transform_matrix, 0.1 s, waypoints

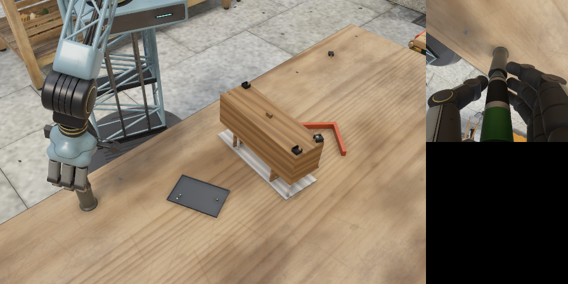R 654 -240 892, -19 -15 -97, 84 -54 -9, 31, tips 0 -28 176, 30 23 178, 0 27 178, -30 24 178. Base. Camera 1377 -184 1638, -65 28 -71, 39 92 0
matrix: 0.509 0.838 -0.194 0.654 0.830 -0.538 -0.147 -0.240 -0.227 -0.086 -0.970 0.892; gripper: 0.031; thumb: 0.000 -0.028 0.176; index: 0.030 0.023 0.178; middle: 0.000 0.027 0.178; ring: -0.030 0.024 0.178
base: 0.000 0.000 0.000

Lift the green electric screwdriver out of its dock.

matrix: 0.509 0.838 -0.196 0.655 0.830 -0.538 -0.148 -0.239 -0.229 -0.087 -0.969 0.893; gripper: 0.028; thumb: 0.000 -0.022 0.176; index: 0.030 0.017 0.178; middle: 0.000 0.029 0.178; ring: -0.030 0.017 0.178
